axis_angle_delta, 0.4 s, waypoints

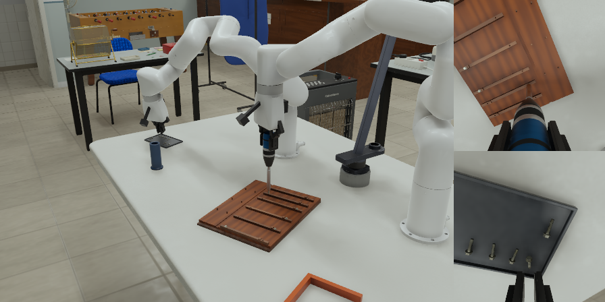R 409 -779 44, -21 -14 -97, 57 -82 0, 10. L 324 -45 207, 0 -1 -100, 0 -100 1, 37. Camera 1018 978 688, -44 -81 -39, -88 48 -3

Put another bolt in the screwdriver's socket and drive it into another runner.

right position: 0.0 0.0 0.0
left position: 0.0 0.0 -0.4; gripper: 2.7
